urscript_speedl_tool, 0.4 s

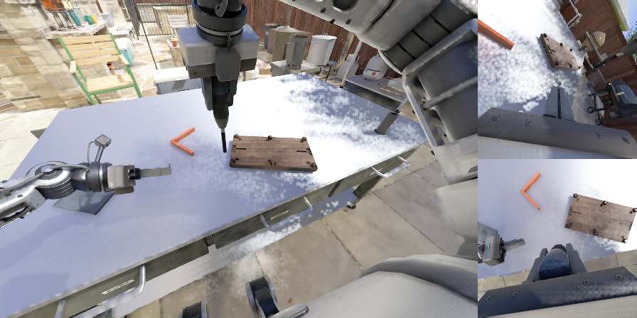R -40 148 319, -11 95 28, 92 -1 40, 34. L -201 335 288, 82 37 43, 57 -59 -57, 2. Base. Head -18 45. Camera 441, 0 71 71, 100 0 0

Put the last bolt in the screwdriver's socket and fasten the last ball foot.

speedl(in_tool([0.044, -0.191, 0.018, 0.05, 0.01, -0.16]), a=5) # right
rq_move(199) # right
speedl(in_tool([0.002, 0.053, 0.084, -0.22, 0.48, 1.13]), a=5) # left
rq_move(245) # left
set_base([0.000, 0.000, 0.000])
set_head([0.00, 0.00])
